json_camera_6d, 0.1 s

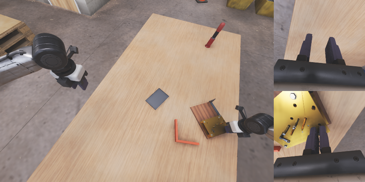R 529 221 613, 0 47 88, 100 3 -2, 6. L -240 -28 451, -1 47 89, 99 14 -7, 32. Base. Head 2 62. Camera 704, 0 -47 -88
{"right": {"position": [0.529, 0.221, 0.613], "rotation": [0.040, -0.883, 0.467, 0.999, 0.034, -0.020], "gripper": 0.006}, "left": {"position": [-0.240, -0.028, 0.451], "rotation": [0.156, -0.874, 0.460, 0.988, 0.141, -0.067], "gripper": 0.032}, "base": [0.000, 0.000, 0.000], "head": [0.035, 1.083]}

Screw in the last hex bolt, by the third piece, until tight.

{"right": {"position": [0.530, 0.221, 0.613], "rotation": [0.251, -0.856, 0.452, 0.968, 0.221, -0.118], "gripper": 0.004}, "left": {"position": [-0.240, -0.028, 0.451], "rotation": [0.156, -0.874, 0.460, 0.988, 0.141, -0.067], "gripper": 0.032}, "base": [0.000, 0.000, 0.001], "head": [0.032, 1.082]}
